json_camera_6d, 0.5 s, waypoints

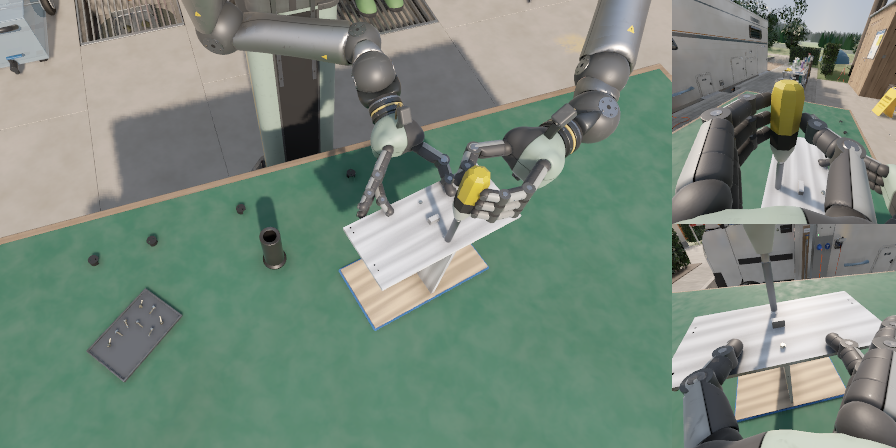R 139 -45 796, 31 94 -17, -94 29 -17, 96, tips 0 -58 145, 23 101 130, 0 56 147, -23 97 134. L 189 -46 644, -83 49 -29, -56 -73 39, 27, tips 0 24 145, 23 -20 147, 0 -20 146, -23 -21 146. Base. Camera 1634, 2 -49 -87
{"right": {"position": [0.139, -0.045, 0.796], "rotation": [0.109, -0.208, -0.972, -0.944, 0.286, -0.167], "gripper": 0.096, "thumb": [0.000, -0.058, 0.145], "index": [0.023, 0.101, 0.130], "middle": [0.000, 0.056, 0.147], "ring": [-0.023, 0.097, 0.134]}, "left": {"position": [0.189, -0.046, 0.644], "rotation": [0.020, -0.482, -0.876, -0.564, -0.729, 0.388], "gripper": 0.027, "thumb": [0.000, 0.024, 0.145], "index": [0.023, -0.020, 0.147], "middle": [0.000, -0.020, 0.146], "ring": [-0.023, -0.021, 0.146]}, "base": [0.000, 0.000, 0.000]}

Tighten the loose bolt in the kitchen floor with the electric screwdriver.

{"right": {"position": [0.139, -0.045, 0.797], "rotation": [0.113, -0.206, -0.972, -0.943, 0.284, -0.170], "gripper": 0.098, "thumb": [0.000, -0.059, 0.145], "index": [0.023, 0.101, 0.130], "middle": [0.000, 0.057, 0.146], "ring": [-0.023, 0.101, 0.130]}, "left": {"position": [0.190, -0.048, 0.643], "rotation": [0.019, -0.475, -0.880, -0.564, -0.731, 0.383], "gripper": 0.012, "thumb": [0.000, -0.001, 0.134], "index": [0.023, -0.006, 0.141], "middle": [0.000, -0.008, 0.142], "ring": [-0.023, -0.008, 0.142]}, "base": [0.000, 0.000, 0.000]}
